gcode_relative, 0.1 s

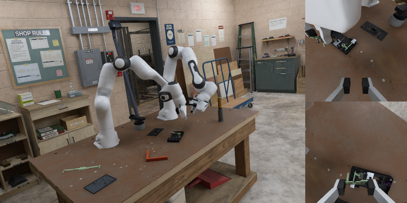R 489 71 152, 10 26 -96, 59 -79 -15, 38. L 455 204 147, -37 -64 -67, -89 46 5, 21. Camera 1510 -1163 643, -73 66 -21, 69 72 -13

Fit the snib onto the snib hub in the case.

T1 G91 G1 X-1.3 Y-10.5 Z-4.0 A-0.2 B3.4 C-7.7 S31.4
T2 G91 G1 X-14.1 Y17.6 Z1.8 A1.6 B0.0 C0.8 S28.7
